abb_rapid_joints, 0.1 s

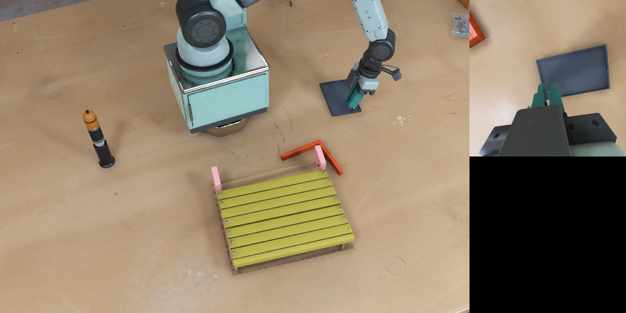R joints -85 60 -17 98 22 40 157, 138 387 40, -5 -25 -97, -98 20 0, 11. Camera 1105 -281 1219, -60 17 -78, 33 94 -5
MoveAbsJ [-85.1,60.4,-17.3,97.7,21.7,40.4,156.7], vmax, fine, tool0;
g_MoveTo 11.2;

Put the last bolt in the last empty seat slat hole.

MoveAbsJ [-84.7,61.8,-16.9,96.9,22.2,39.2,156.5], vmax, fine, tool0;
